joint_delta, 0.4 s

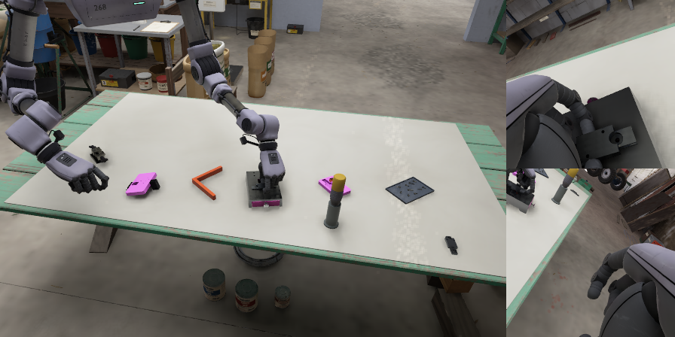R joints -12 22 113 48 -60 -36, 420 -270 174, 13 12 -98, 75 63 18, 22, tips 15 20 109, 23 72 110, 5 44 74, -11 40 66, -27 38 60. L joints 14 3 63 24 -46 -27, 530 252 30, -5 -9 -100, -96 28 2, 12, tips 16 -27 108, 22 -62 109, 5 -45 62, -12 -43 56, -28 -40 51. Torso joints 605. Base. Camera 1329 -357 827, -67 47 -58, 56 83 1

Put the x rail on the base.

R499501500500500501499t500500500i499500500m500500500r500501499l500500500 L513503482522490461488t501494498i500506498m500501501r500501501l500500500 B500500500
